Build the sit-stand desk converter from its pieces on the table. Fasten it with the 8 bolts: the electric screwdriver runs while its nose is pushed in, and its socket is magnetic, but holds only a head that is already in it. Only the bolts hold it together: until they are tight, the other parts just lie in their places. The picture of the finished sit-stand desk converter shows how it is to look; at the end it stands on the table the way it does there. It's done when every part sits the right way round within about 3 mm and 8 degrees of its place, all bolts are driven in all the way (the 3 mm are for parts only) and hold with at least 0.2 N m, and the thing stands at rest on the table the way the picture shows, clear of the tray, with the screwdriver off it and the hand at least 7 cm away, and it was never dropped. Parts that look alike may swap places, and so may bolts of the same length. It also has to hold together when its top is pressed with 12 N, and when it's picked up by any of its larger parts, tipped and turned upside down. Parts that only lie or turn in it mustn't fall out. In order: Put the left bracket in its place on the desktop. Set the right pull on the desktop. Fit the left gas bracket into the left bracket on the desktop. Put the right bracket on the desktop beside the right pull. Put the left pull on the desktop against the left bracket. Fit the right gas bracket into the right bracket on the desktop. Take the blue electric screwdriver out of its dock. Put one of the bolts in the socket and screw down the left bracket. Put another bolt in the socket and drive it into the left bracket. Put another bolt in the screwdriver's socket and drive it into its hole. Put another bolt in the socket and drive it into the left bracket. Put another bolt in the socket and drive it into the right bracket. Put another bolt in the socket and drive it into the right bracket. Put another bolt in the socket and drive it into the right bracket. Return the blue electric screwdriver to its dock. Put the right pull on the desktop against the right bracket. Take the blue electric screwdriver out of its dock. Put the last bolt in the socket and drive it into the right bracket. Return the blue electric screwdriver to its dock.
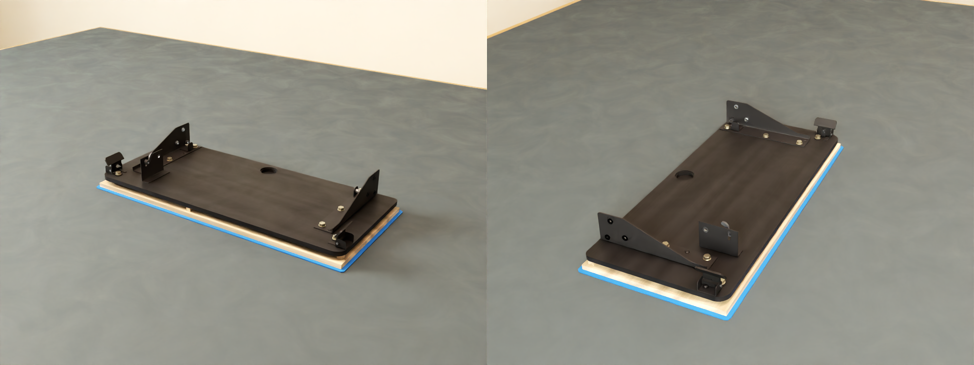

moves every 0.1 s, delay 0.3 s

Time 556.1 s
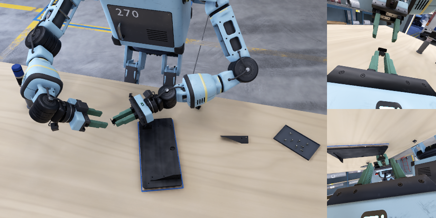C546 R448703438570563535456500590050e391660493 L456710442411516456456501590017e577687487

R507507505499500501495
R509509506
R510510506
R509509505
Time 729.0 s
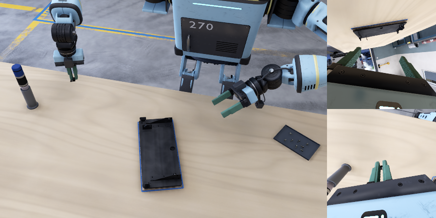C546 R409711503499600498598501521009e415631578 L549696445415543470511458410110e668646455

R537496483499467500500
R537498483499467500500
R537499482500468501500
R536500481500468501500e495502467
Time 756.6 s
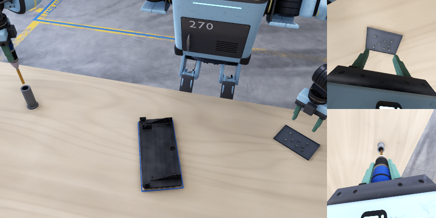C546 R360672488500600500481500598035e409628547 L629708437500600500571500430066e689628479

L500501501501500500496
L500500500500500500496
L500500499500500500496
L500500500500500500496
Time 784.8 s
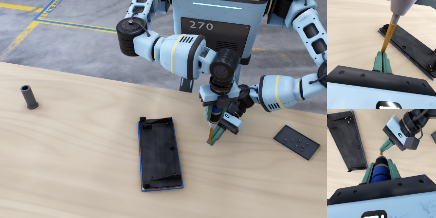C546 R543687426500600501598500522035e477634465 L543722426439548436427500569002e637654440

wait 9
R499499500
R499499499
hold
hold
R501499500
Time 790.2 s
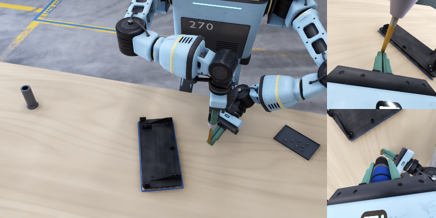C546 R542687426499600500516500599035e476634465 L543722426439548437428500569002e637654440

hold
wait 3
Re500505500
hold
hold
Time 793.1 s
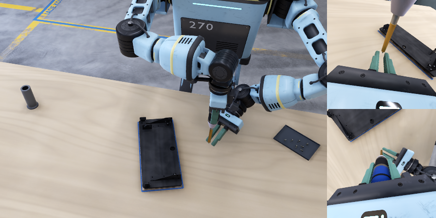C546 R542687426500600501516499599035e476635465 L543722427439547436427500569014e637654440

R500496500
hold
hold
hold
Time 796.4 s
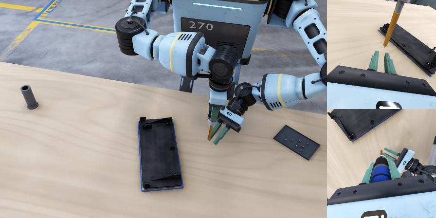C546 R541684425500600500519500598035e476633465 L545721428440548437427500569012e639653441

R474500476500511500500 L513460501504500495500
R472500474499512500500 L513455501504501494500
R472500473499512500500 L513453502505501494500e514448505
R472501474500512500500 L516453502506500494500
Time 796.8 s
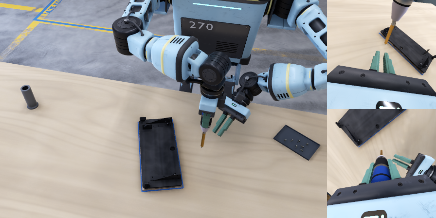C546 R534685418500600501529500596035e474634465 L549709429442554439427500569012e643645440

R474502476500512500500 L519454502507500493500
R478507480499510500500 L522457503508500491500
R482509483499508500500 L524457503508500490500e524457526
R487511488500506500500 L528462504509501489500
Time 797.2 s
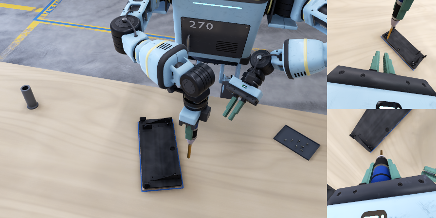C546 R521685406500600501547499589035e472633466 L556689430447564444428501569012e651623443

R493512493 L532469505511501488500e525471531
R497510496499501500500 L536476506513500487500e526490526
R499508499499501500500 L540484507514501485500e526509519
R499504500 L546492508516502483500e523519514
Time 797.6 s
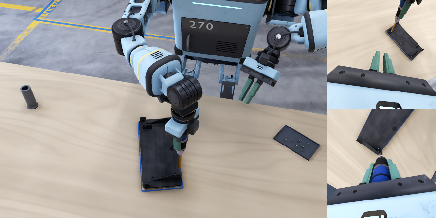C546 R514691399500600500556500583035e473636465 L569669432459580455429504571012e664601457

R500503500 L551500509518502482500e519521510
L551505509518501482500
R501498500 L549510508517501482500
L544520507516501484500
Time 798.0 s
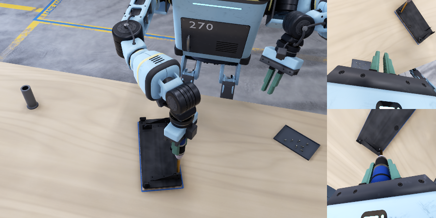C546 R513694399500600500557500582035e473637466 L585665435477593473431504573012e673605463

L536527506513501486500
L528536505510501489500
L520542504507501492500e499512495
L515547502506500494500
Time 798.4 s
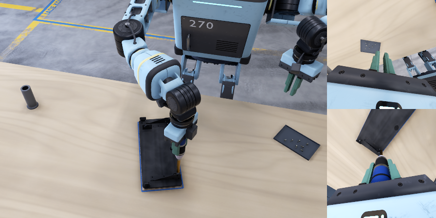C546 R513694399500600499557500582035e474637466 L607673439502600499434502575012e678611466

L511550500504500496500e497522490
Re502497500 L510549500503500496500
L511548502504500496500e496522491
L510546502503501497500
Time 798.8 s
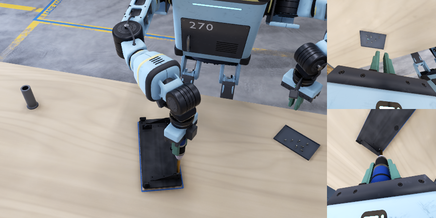C546 R513694399500600499557500582035e473638465 L614690440511599508435501576012e677616464

L511550504504501497500
L508539501502500497500
L507533502502500498500
L506523502501500499500
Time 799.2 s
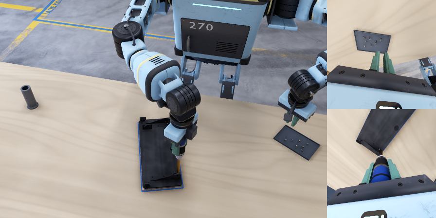C546 R514694399500600499557500582035e473638465 L619715440517597515436500576012e674628458

L504514501501500499500
L502507500
hold
hold
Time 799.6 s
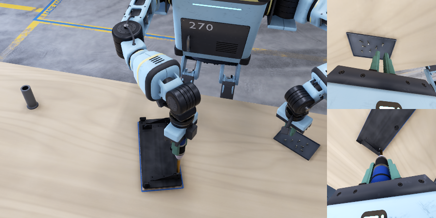C546 R513694399500600499557500582035e473638465 L621725441519597517435500576012e672632456

hold
hold
hold
hold
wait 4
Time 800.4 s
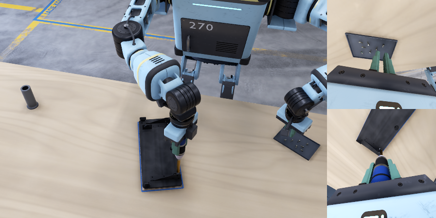C546 R513694399500600499557500582035e473638465 L621726441520597517435500576012e672633456

hold
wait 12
R500501501
R500504501
R500505501
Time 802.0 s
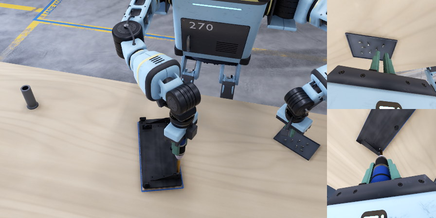C546 R513694399500600499557500582035e473638465 L621726441520597517435500576012e672633456

R501505500
R501504500
R500503500
R500501500
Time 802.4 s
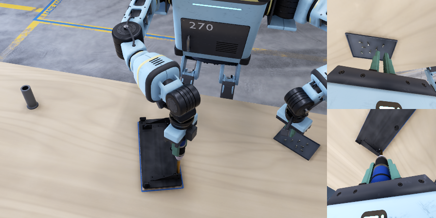C546 R514696399500600500557500582035e473639466 L621726441520597517435500576012e672633456

R500501500
hold
R501500501
hold
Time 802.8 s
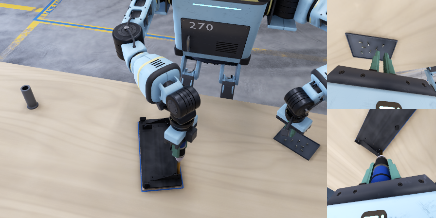C546 R514697399500600499557500582035e473640466 L621726441520597517435500576012e672633456

R499500501
hold
R499500500
hold
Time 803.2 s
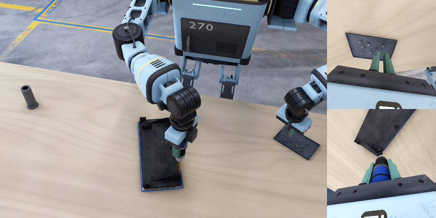C546 R514698399500600499557500582035e473640466 L621726441520597517435500576012e672633456

R500500499
hold
R501500499
hold
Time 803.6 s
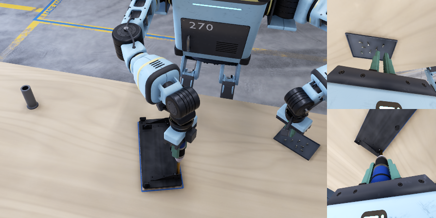C546 R513698399500600500557500582035e473640466 L621726441520597517435500576012e672633456

R501500500
R501500501
R500500502
hold
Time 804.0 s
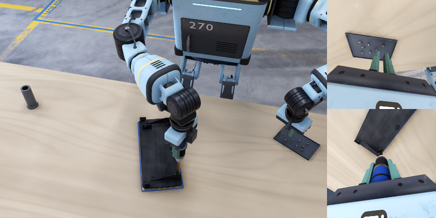C546 R514698399500600500557500582035e474640465 L621726441520597517435500576012e672633456

R499499501
hold
R499499500
hold
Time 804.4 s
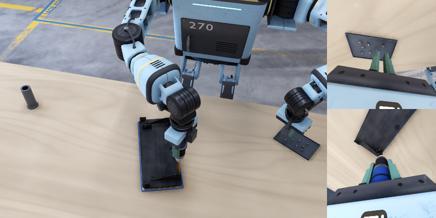C546 R514698399500600499557501582035e473640466 L621726441520597517435500576012e672633456

R500500500
hold
hold
R500500500
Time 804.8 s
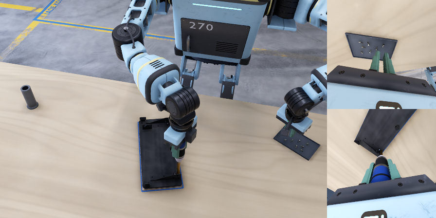C546 R514698399501600499557500582035e473640466 L621726441520597517435500576012e672633456

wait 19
R500502500
R500503500
R500504500
hold
R500504500
hold
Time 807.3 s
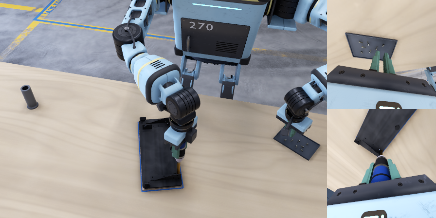C546 R514698399500600499557500582035e473640466 L621726441520597517435500576012e672633456

hold
R500504500
hold
R500504500
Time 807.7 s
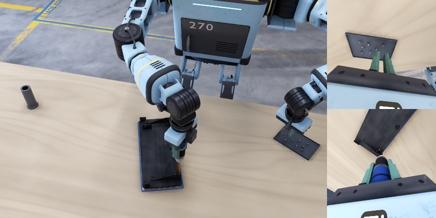C546 R514699399500600499557500582035e473640466 L621726441520597517435500576012e672633456

R500504500
hold
R500504500 L500500500
hold
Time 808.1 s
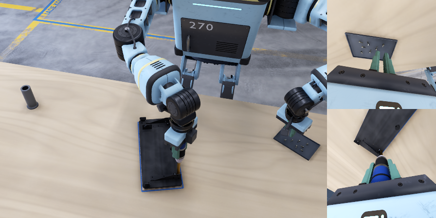C546 R514699399500600499557500582035e473641466 L621726441520597517435500576012e672633456

R500505500
hold
hold
hold
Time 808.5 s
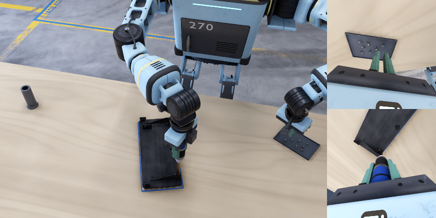C546 R514699399500600499557500582035e473641466 L621726441520597517435500576012e672633456

hold
hold
R500504500
hold
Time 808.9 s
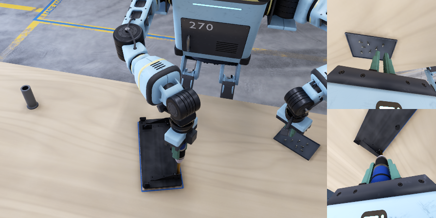C546 R514700399500600499557500582035e473641466 L621726441520597517435500576012e672633456

R500505500
hold
hold
hold
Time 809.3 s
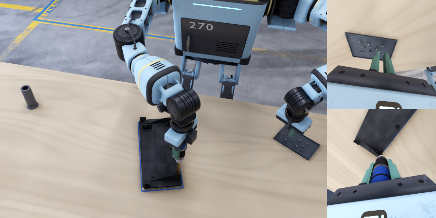C546 R514700399500600499557500582035e473641466 L621726441520597517435500576012e672633456

hold
hold
hold
hold
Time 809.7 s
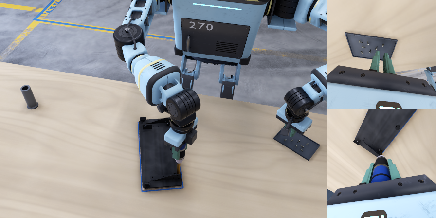C546 R514700399500600499557501582035e473641466 L621726441520597517435500576012e672633456

hold
hold
hold
hold
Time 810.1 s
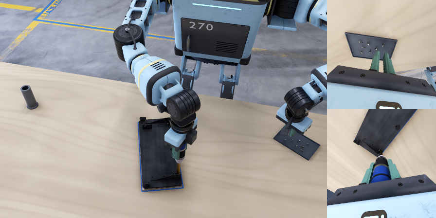C546 R514700399500600499557501582035e473641466 L621726441520597517435500576012e672633456

hold
R499504500
hold
R500505500
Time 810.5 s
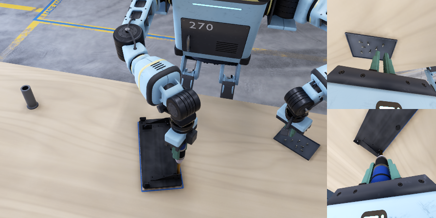C546 R514700399500600499556501583035e473641466 L621726441520597517435500576012e672633456

hold
R500504500
hold
hold
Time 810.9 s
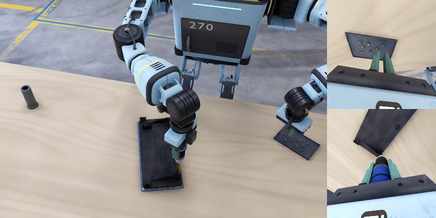C546 R514700399500600499557501582035e473641466 L621726441520597517435500576012e672633456

hold
R500505500
hold
hold
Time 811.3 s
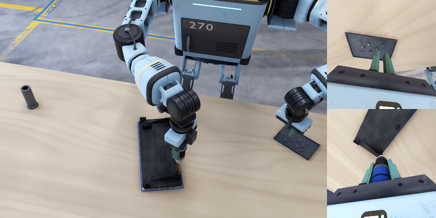C546 R514700399500600499557501582035e473641466 L621726441520597517435500576012e672633456

hold
hold
hold
hold
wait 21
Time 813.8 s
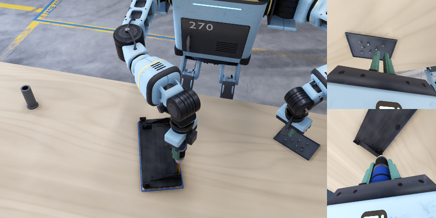C546 R514700399500600499557501582035e473641466 L621726441520597517435500576012e672633456

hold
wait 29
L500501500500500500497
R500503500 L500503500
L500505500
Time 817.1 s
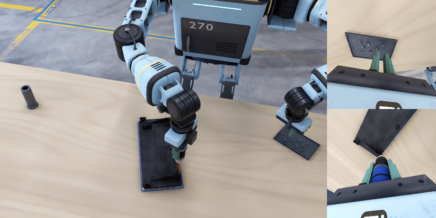C546 R514700399500600499557501582035e473641466 L621726441520597517435500576012e672633456

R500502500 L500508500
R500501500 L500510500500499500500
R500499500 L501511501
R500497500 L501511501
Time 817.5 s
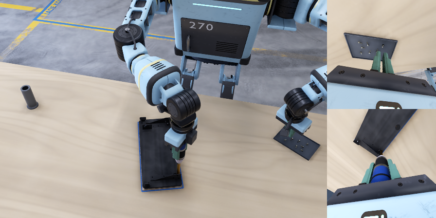C546 R514700399500600499557501582035e473641466 L621728441520597517435500576008e671633456

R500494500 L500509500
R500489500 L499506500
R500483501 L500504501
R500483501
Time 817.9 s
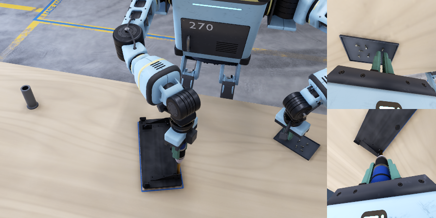C546 R514699399500600499557500582035e473641466 L622732442519597517435500576008e671635455

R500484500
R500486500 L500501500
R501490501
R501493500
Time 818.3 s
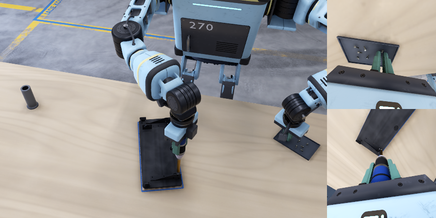C546 R514693399500600499557500582035e473638466 L622734442519597517435500576008e670636455

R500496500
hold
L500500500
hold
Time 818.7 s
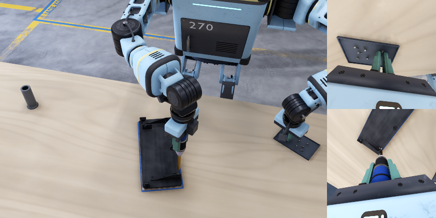C546 R514689400500600499557500582035e472635465 L622734442519597517435500576008e670636455

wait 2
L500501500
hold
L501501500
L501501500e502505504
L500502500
